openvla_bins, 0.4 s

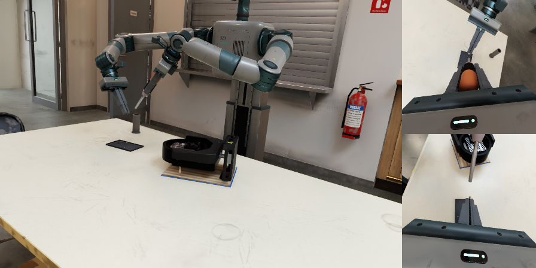R -339 -101 1459, 41 90 -13, -60 16 -78, 2. L -218 -190 1353, -56 60 57, 20 -57 80, 35. Base. Camera 475, 8 -96 -26

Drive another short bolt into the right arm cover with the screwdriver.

128 128 128 128 128 128 0 121 135 135 130 129 129 51 128 128 128
